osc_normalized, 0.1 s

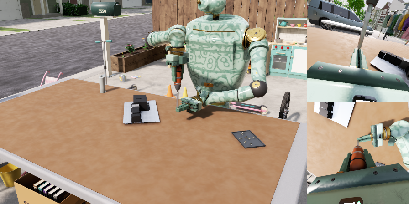R 555 -4 252, 1 1 -100, -97 26 0, 35. L 548 0 82, 97 -26 0, -26 -97 0, 2. Base. Camera 1736 634 662, -77 -51 -37, -54 84 -3

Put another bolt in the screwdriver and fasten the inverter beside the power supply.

[-0.001, -0.004, -0.003, -0.005, -0.001, -0.062, 1.00, 0.000, 0.000, 0.000, 0.000, 0.000, 0.000, 1.00, 0.000, 0.000, 0.000]
